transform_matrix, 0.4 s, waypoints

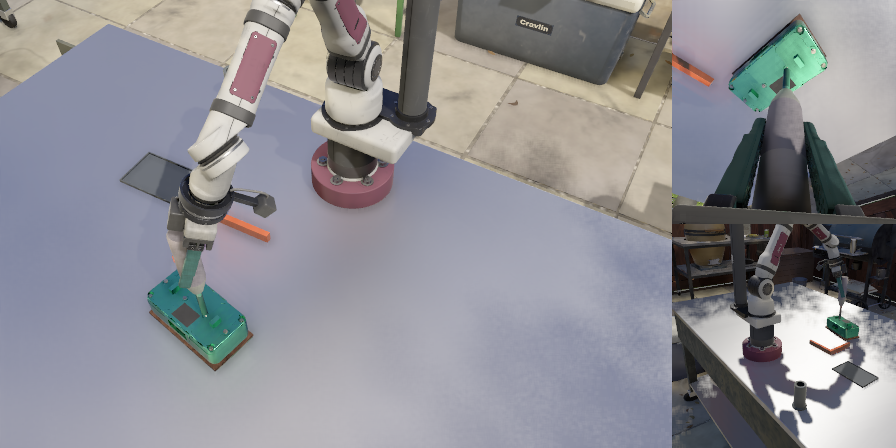R 443 -27 195, 20 -27 -94, 80 60 -1, 37. Camera 783 442 936, -54 -34 -77, -52 86 -1
matrix: -0.563 0.803 0.198 0.443 0.754 0.596 -0.275 -0.027 -0.338 -0.005 -0.941 0.195; gripper: 0.037

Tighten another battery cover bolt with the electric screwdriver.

matrix: -0.562 0.803 0.199 0.443 0.757 0.596 -0.267 -0.028 -0.333 0.001 -0.943 0.190; gripper: 0.028
